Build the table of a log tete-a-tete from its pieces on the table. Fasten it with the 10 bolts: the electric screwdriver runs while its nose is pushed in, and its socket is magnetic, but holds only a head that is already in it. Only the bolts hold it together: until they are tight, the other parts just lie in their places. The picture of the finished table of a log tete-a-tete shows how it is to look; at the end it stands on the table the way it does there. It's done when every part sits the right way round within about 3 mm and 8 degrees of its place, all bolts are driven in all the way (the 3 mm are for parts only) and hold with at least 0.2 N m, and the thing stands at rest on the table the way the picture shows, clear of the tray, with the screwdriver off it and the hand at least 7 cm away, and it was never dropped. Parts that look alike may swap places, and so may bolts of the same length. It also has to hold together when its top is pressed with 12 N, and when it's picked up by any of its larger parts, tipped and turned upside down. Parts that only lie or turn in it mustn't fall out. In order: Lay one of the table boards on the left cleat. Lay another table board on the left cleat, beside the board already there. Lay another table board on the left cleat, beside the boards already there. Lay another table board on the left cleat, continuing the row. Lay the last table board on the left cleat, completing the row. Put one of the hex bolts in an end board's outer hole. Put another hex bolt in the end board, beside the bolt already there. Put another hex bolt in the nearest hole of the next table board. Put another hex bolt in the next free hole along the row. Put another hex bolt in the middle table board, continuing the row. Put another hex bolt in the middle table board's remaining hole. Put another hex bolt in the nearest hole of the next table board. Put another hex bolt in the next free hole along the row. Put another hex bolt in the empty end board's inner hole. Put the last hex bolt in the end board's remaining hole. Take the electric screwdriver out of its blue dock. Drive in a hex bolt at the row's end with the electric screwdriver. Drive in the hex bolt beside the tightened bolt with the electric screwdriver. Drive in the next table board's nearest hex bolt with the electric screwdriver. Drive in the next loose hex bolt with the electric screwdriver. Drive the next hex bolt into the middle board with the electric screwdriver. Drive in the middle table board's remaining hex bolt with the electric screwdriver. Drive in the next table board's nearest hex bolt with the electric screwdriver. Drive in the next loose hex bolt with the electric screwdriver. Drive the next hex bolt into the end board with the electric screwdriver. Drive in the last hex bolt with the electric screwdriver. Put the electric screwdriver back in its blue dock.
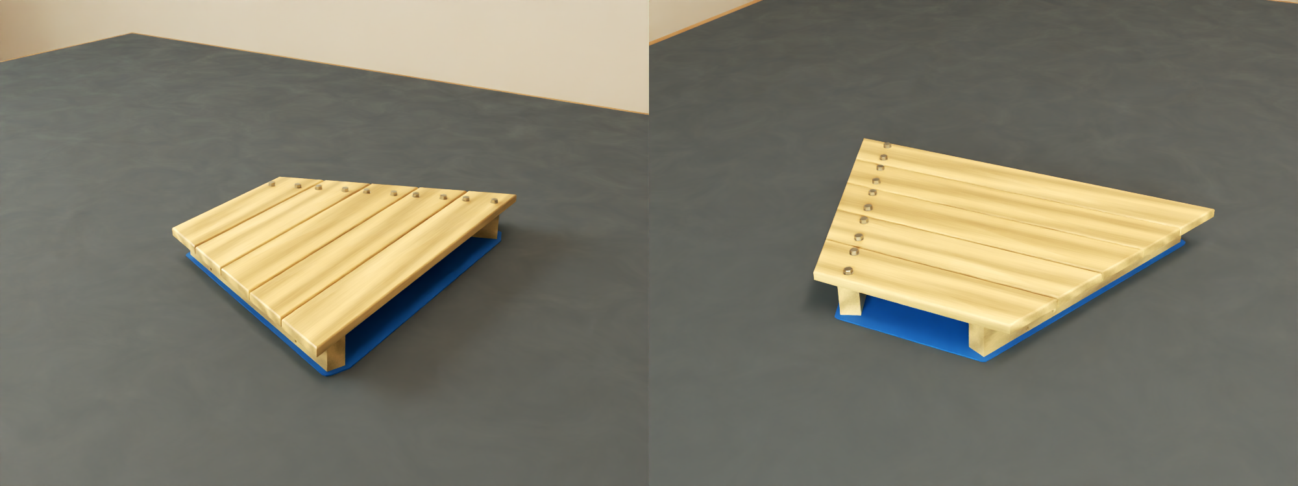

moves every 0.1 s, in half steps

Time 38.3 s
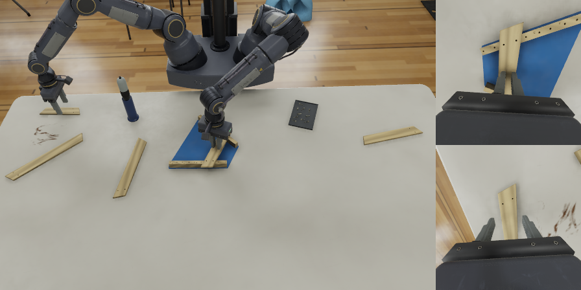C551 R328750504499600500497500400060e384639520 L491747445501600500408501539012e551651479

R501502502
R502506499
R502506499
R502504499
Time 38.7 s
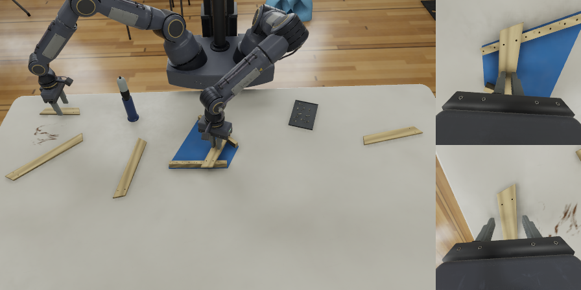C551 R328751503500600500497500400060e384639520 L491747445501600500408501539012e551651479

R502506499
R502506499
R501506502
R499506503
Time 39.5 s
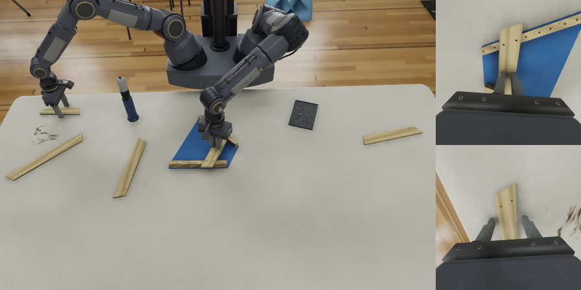C551 R328755503500600500497500400060e382642519 L491747445501600500408501539012e551651479

R502502504
hold
R501498502 L501498502
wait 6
R501496502
R501492502500500500473
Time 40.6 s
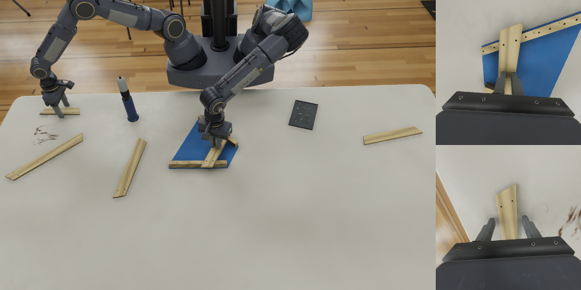C551 R328755503500600500497500400060e382642519 L491747445501600500408501539012e551651479

hold
hold
hold
hold
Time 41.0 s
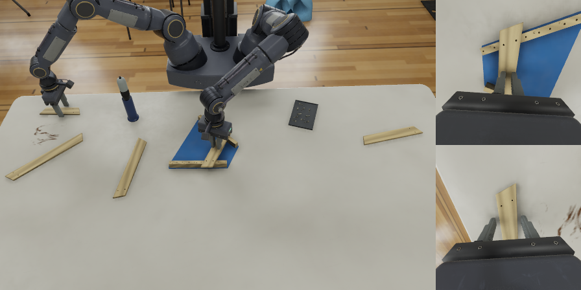C551 R328754503500600500497500400047e383641519 L491747445501600500408501539012e551651479

hold
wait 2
R503498501500500500494
R503494501
R503488501
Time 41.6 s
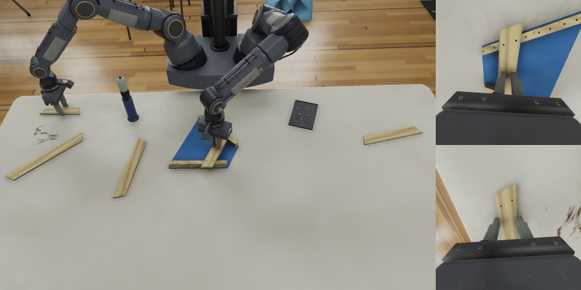C551 R328754503500600500497500400038e383641519 L491747445501600500408501539012e551651479

R501482502
R501478502
R501480502
hold
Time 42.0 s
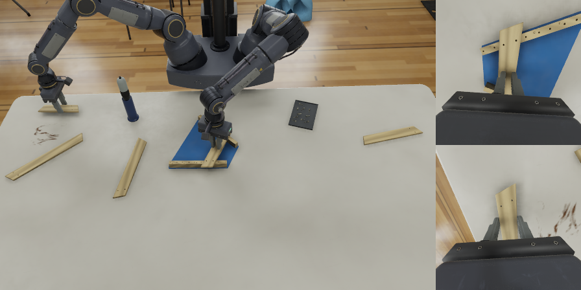C551 R328750503500600500497500400038e384639520 L491747445501600500408501539012e551651479

hold
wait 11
R501494502 L503496501
R501486502 L501486502
R503474501 L504474503500498500540
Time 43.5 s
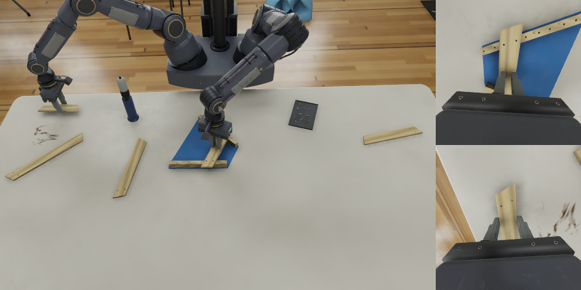C551 R328750503500600500497500400038e384639520 L491746445501600500408501539012e551650480

R510460497500496500500 L516462505500496500540
R521450492500486500500 L533454508500490500540
R538452481500472500500 L554460509500480500540
R554460469500458500500 L574474510500472500540
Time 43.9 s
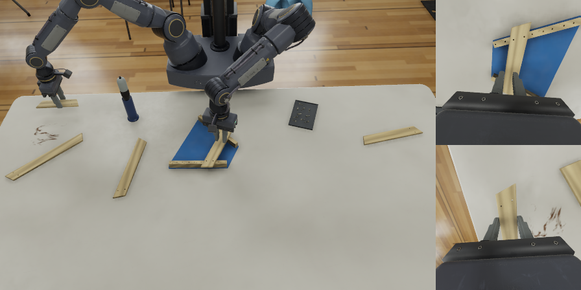C551 R332740501500600500507500400038e389632522 L497737446501600500405501531025e557644484

R571476455501444502500 L595490511500466500535
R581490448503438501500 L603500513500462500500
R587496445503434501500 L606502516500460500500
R589496446500432500500 L605500517500460500500
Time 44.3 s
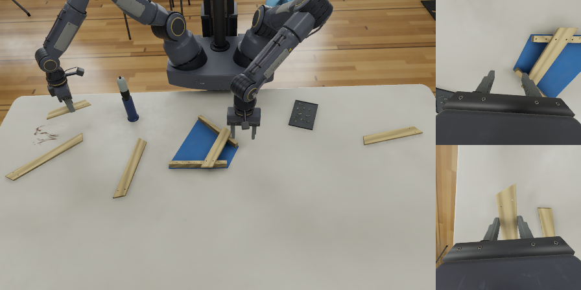C551 R348737489499600501550502414038e396626522 L519737448501600500400501504060e570638492

R588494447500432500500 L605500517500462500500
R589496446503432501500 L608500515500462500500
R590496443503432501500 L610502514500460500500
R592498443502432499500 L608502515500460500500
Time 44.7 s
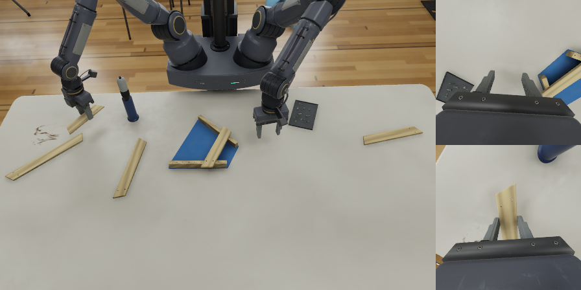C551 R366737477497600502586503449038e402623520 L542737450500600500403500475060e581633501

R589498446502432499500 L606500514502460499500
R586500448503434501500 L603498513502462499500
R587500445503432501500 L609500512500460500500
R588500444503432501500 L610504514500460500500
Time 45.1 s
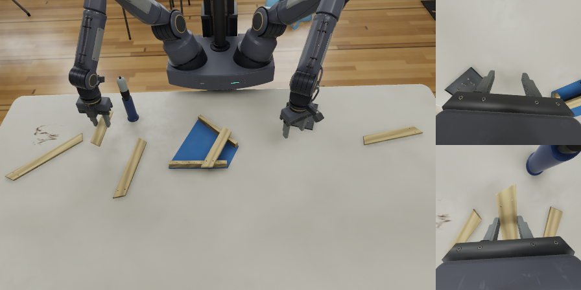C551 R385737464496600502600504498038e406623515 L565737452500600501415500448060e589631510

R588498444502432499500 L610504514499460498500
R591500445502432499500 L612500513499460498500
R591500454502434499500 L611500516500462500500
R596498463503432501500 L611500516500460500500
